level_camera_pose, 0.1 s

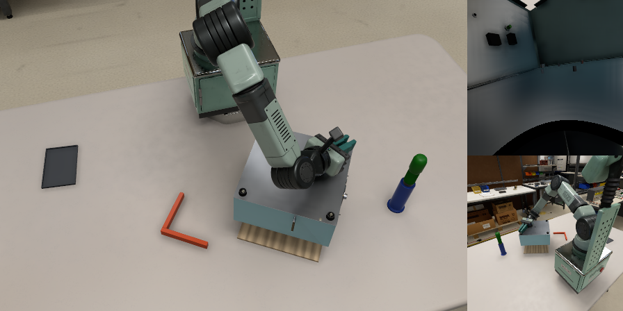R 286 862 722, 69 32 65, -68 0 73, 12. Camera 1085, 0 78 62, 100 0 0
R572716430569532565432500573012

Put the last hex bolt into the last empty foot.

R572716430569532565432500573020
